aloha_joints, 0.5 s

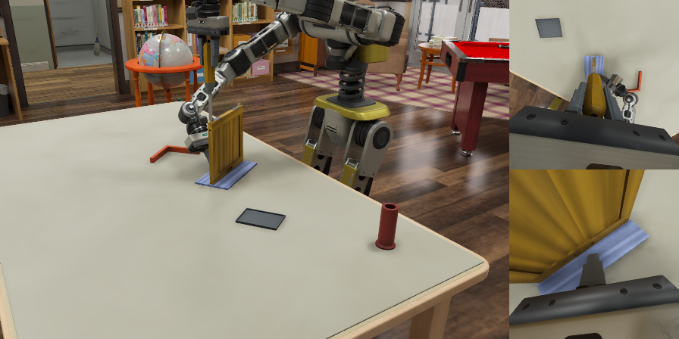R joints 58 9 -84 33 -58 62 -99, 514 -9 21, -13 70 -70, 98 19 0, 0. L joints 104 8 -90 46 99 -101 62, 570 81 379, 1 0 -100, 39 -92 0, 30. Torso joints 459. Base. Camera 1139 1286 613, -47 -79 -39, -86 51 0
[1.824, 0.136, -1.571, 0.798, 1.722, -1.762, 1.075, 0.27, 1.015, 0.165, -1.463, 0.580, -1.005, 1.076, -1.729, 0.00, 0.459, 0.000, 0.000, 0.000]

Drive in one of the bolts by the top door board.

[1.812, 0.135, -1.572, 0.792, 1.722, -1.755, 1.067, 0.01, 1.011, 0.151, -1.464, 0.555, -1.006, 1.079, -1.738, 0.00, 0.458, 0.000, 0.000, 0.000]
